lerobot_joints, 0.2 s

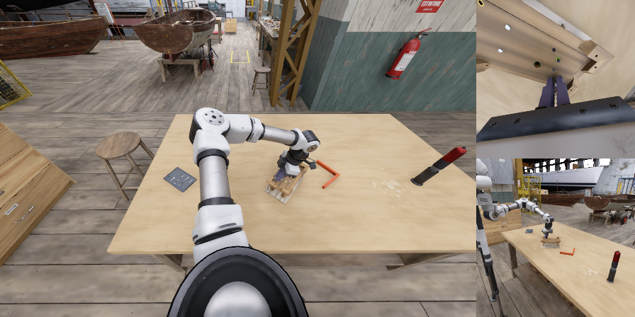R joints -17 103 110 100 84 86 10, 692 -184 87, 1 30 -96, -100 -1 -1, 6. Torso joints 637. Base. Head 0 46. Camera 251 0 670, 69 0 -72, 0 -100 0
{"j1.pos": -17.3, "j2.pos": 102.7, "j3.pos": 109.8, "j4.pos": 99.9, "j5.pos": 84.1, "j6.pos": 85.6, "j7.pos": 10.2, "grip.pos": 6, "t1.pos": 637.2, "forward.pos": 0.0, "left.pos": 0.0, "turn_left.pos": 0.0, "pan.pos": -0.1, "tilt.pos": 46.1}

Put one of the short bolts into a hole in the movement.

{"j1.pos": -17.3, "j2.pos": 102.6, "j3.pos": 109.8, "j4.pos": 99.8, "j5.pos": 84.2, "j6.pos": 85.6, "j7.pos": 10.1, "grip.pos": 18, "t1.pos": 637.2, "forward.pos": 0.0, "left.pos": 0.0, "turn_left.pos": 0.0, "pan.pos": -0.1, "tilt.pos": 46.1}
